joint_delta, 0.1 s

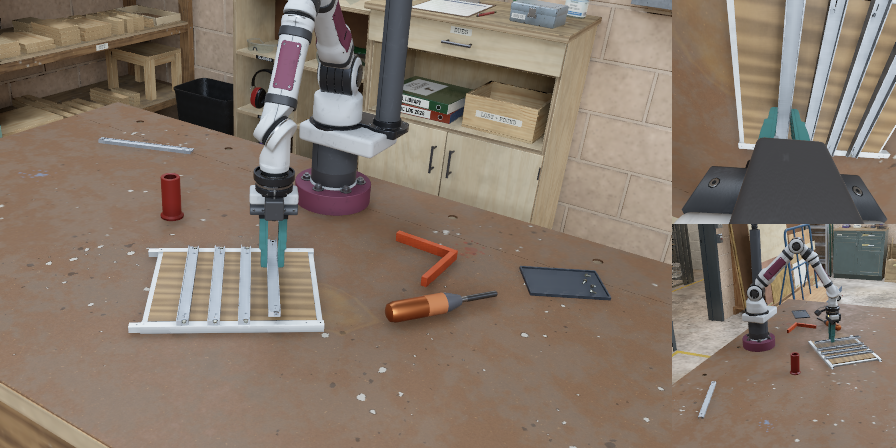R joints -15 37 111 -10 37 -32, 363 98 45, 0 0 -100, 61 -79 0, 18. Camera 1260 738 690, -77 -44 -46, -52 85 6

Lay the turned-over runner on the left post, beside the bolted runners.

R501511509505477506482
